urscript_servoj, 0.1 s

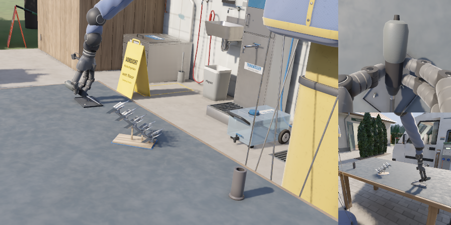R joints 58 75 -98 75 -41 -11 -122, 594 -878 61, 14 -22 -97, -85 -53 0, 25, tips 0 -25 176, 15 22 178, -15 22 177. Torso joints 945. Base. Camera 1359 998 657, -54 -78 -32, -84 54 8
servoj([1.0036, 1.3163, -1.7129, 1.3047, -0.7210, -0.1938, -2.1322])
rq_move(214)
set_thumb([0.000, -0.025, 0.176])
set_index([0.015, 0.022, 0.178])
set_middle([-0.015, 0.022, 0.177])
set_torso([0.945])
set_base([0.000, 0.000, 0.0000])

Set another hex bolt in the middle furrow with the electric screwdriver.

servoj([1.0072, 1.3136, -1.7150, 1.3032, -0.7163, -0.1882, -2.1659])
rq_move(239)
set_thumb([0.000, -0.006, 0.169])
set_index([0.015, 0.006, 0.172])
set_middle([-0.015, 0.007, 0.171])
set_base([0.000, 0.000, -0.0001])
